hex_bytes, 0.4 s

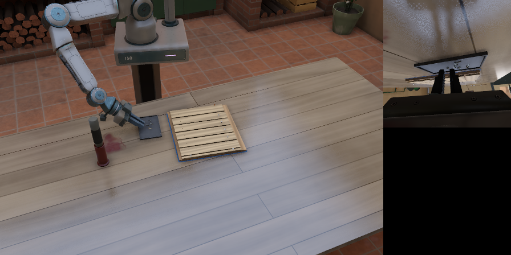R -226 1065 1223, 77 64 -2, 2 0 100, 10. Base. Camera 1097, 0 66 75, 100 0 0

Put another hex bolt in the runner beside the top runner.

7D480085A800800800E82800800800
